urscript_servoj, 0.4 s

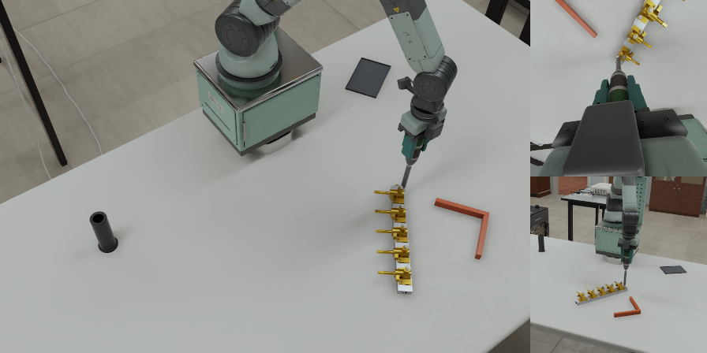R joints -26 34 0 113 0 33 26, 397 164 187, 0 0 -100, 0 -100 0, 32. Camera 962 -648 1276, -50 35 -79, 57 82 0
servoj([-0.4541, 0.5926, 0.0001, 1.9745, 0.0034, 0.5787, 0.4515])
rq_move(168)

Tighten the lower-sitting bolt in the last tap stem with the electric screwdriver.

servoj([-0.4537, 0.6106, -0.0004, 1.9760, 0.0031, 0.5582, 0.4509])
rq_move(195)
